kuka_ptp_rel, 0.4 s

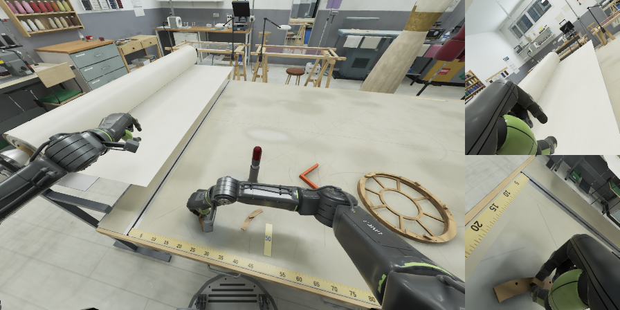R joints 55 13 -84 99 48 -56 12, 363 124 779, 0 0 -100, 28 96 0, 0, tips 15 37 124, 16 57 125, 6 44 73, -10 40 65, -21 39 59. L joints 33 71 -28 126 24 -57 57, 533 328 1037, 57 3 -82, -82 -4 -57, 10, tips 15 -29 124, 15 -64 125, 7 -44 74, -10 -40 66, -22 -39 59. Torso joints 395. Base. Head 0 45. Camera 103 2 1366, 71 0 -71, 0 -100 0

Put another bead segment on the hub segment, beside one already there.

R: PTP_REL {A1 4.10, A2 0.21, A3 1.45, A4 3.90, A5 3.02, A6 -3.88, A7 2.55}
R: GRIP(0.5)
R: SET_thumb({thumb_x -0.2, thumb_y 1.6, thumb_z -0.1})
R: SET_index({index_x -0.1, index_y -1.4, index_z -0.1})
R: SET_middle({middle_x 0.0, middle_y 0.2, middle_z -2.4})
R: SET_ring({ring_x 0.0, ring_y -0.1, ring_z -2.5})
R: SET_little({little_x -0.4, little_y 0.1, little_z -2.8})
L: PTP_REL {A1 0.22, A2 0.03, A3 0.04, A4 0.05, A5 0.25, A6 -0.16, A7 -0.12}
L: GRIP(10.4)
SET_torso({t1 -1.3})
